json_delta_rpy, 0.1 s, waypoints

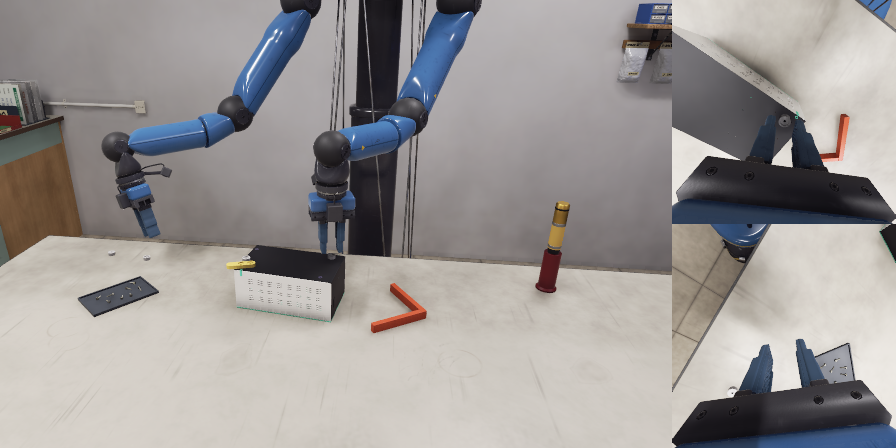R 459 -545 85, 9 28 -96, 69 67 26, 34. L 567 -64 127, -1 1 -100, -29 96 1, 26. Base. Camera 1563 54 609, -91 -10 -39, -11 99 1

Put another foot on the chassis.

{"right": {"position": {"x": 15.7, "y": -34.4, "z": -27.3}, "rotation": {"roll": -16.8, "pitch": 4.8, "yaw": 13.8}}, "left": {"position": {"x": -0.1, "y": 0.0, "z": 0.0}}, "base": {"forward": -0.3, "left": -0.2, "turn_left": 0.0}}
